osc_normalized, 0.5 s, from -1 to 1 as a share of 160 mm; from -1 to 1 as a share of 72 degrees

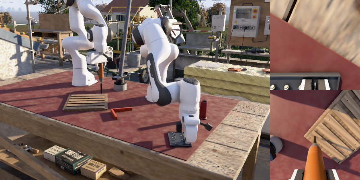R 232 8 973, 0 0 -100, 98 -18 0, 35. L 546 781 776, 0 0 -100, 85 53 0, 10. Camera 1625 1195 1341, -80 -52 -28, -55 84 1

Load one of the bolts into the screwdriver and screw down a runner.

[0.001, 0.001, -0.036, 0.000, 0.000, 0.000, 0.38, 0.000, 0.000, 0.000, 0.000, 0.000, 0.000, 0.74]
